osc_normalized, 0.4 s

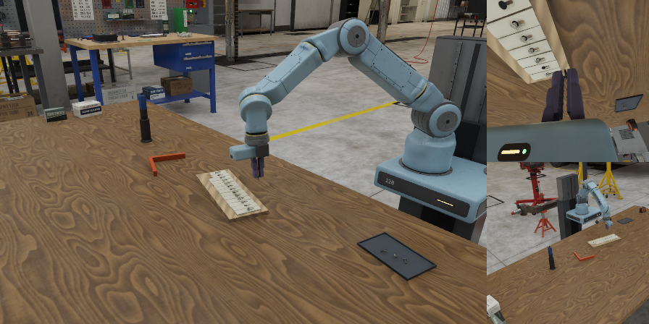R 618 -215 92, -1 11 -99, -95 31 4, 6. Base. Camera 1273 510 551, -58 -71 -40, -77 63 0

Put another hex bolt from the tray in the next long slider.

[0.112, -0.499, -0.138, 0.343, -0.104, 0.031, 0.90, 0.000, 0.000, 0.000]
